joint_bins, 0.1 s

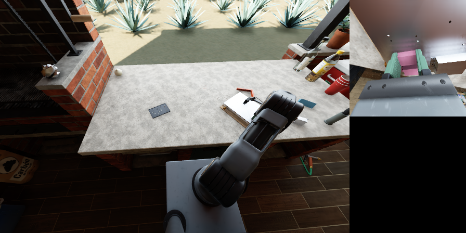R joints 49 57 67 0 56 -81, 441 -438 54, 0 1 -100, 53 -85 -1, 37. Torso joints 458. Base. Head -4 54. Camera 12 162 716, 59 -4 -81, -7 -100 0

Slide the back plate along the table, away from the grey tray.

128 129 126 128 129 128 73 128 128 128 128 128 128
